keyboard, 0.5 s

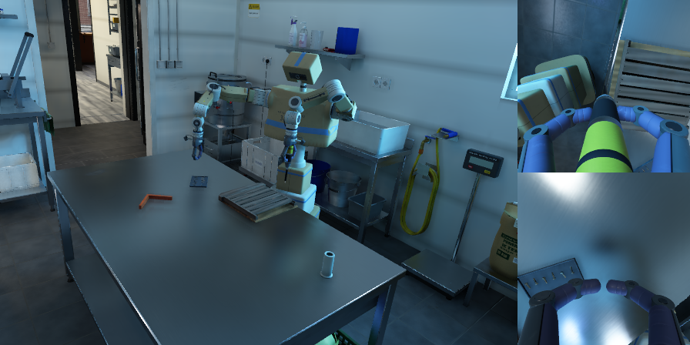R -314 805 2170, 0 100 0, 28 0 96, 6, tips 0 -12 130, 0 11 130. L 206 683 1911, 0 100 0, -61 0 -80, 25, tips 0 22 130, 0 -19 130. Base. Camera 894, 3 37 93, 100 -7 0

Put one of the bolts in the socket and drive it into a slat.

L> x15 B 7 -1 -13.9
